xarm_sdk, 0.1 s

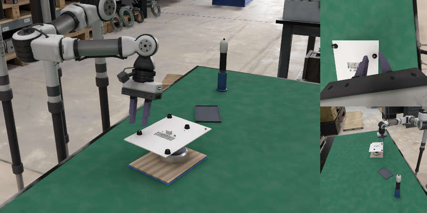R 582 -301 144, 0 -26 -97, -100 0 0, 32. Base. Camera 1153 -1236 670, -43 81 -40, 88 47 -1
arm.set_servo_cartesian([581.6, -301.3, 144.1, 179.9, -15.0, -89.7])
arm.set_gripper_position(244)
base.move(0.0, 0.0, 0.0)

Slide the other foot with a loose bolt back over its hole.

arm.set_servo_cartesian([581.1, -300.0, 139.1, 179.9, -15.0, -89.7])
